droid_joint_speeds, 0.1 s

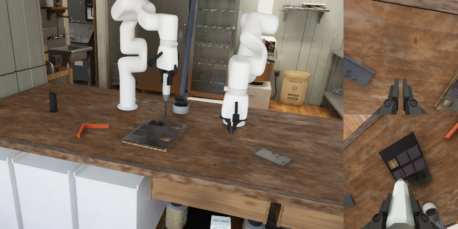R joints 41 -1 5 108 0 73 79, 390 12 291, 1 1 -100, -54 -84 -1, 34. L joints 118 -8 -118 125 -7 55 12, 503 336 149, -7 -2 -100, 13 -99 1, 8. Camera 1653 373 604, -91 -24 -35, -27 96 5

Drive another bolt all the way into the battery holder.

[0.00, 0.00, 0.00, 0.00, 0.00, 0.00, 0.00, 1.00, -0.07, -0.05, -0.48, -0.11, 0.18, 0.43, 0.19, 0.90]
